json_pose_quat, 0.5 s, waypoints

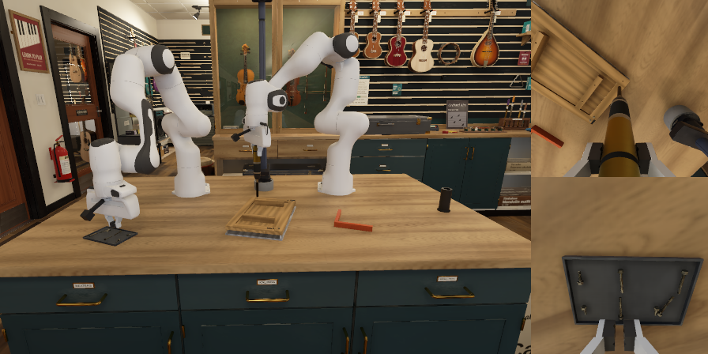R 518 -516 45, 0 0 -100, -38 -92 0, 8. L 247 -31 237, 0 -1 -100, -91 -40 0, 31. Camera 1476 -18 463, -97 2 -26, 2 100 -1
{"right": {"position": [0.518, -0.516, 0.045], "rotation": [0.000, 0.981, -0.194, 0.000], "gripper": 0.008}, "left": {"position": [0.247, -0.031, 0.237], "rotation": [0.003, 0.838, -0.546, 0.003], "gripper": 0.031}}

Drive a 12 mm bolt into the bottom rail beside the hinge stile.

{"right": {"gripper": 0.009}, "left": {"position": [0.247, -0.031, 0.228], "rotation": [0.004, 0.838, -0.546, 0.003], "gripper": 0.000}}
